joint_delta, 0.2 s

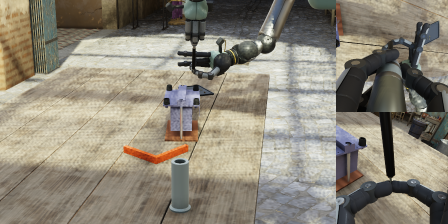R joints 28 67 -95 106 40 7 120, 481 -209 144, 77 60 -22, 64 -68 36, 0, tips 0 -8 128, 23 93 137, 0 5 130, -23 89 139. L joints 102 5 -108 100 -49 1 -73, 467 -157 275, 9 -39 -92, 16 -90 40, 24, tips 0 18 144, 23 0 145, 0 -24 146, -23 3 143. Torso joints 831. Camera 193 1647 568, 19 -94 -29, -98 -20 -1

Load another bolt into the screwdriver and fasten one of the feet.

R500501500501499500500500t500503497i500501499m500497499r500499501 L501500500500499501501486t500482493i500501500m500526489r500501500
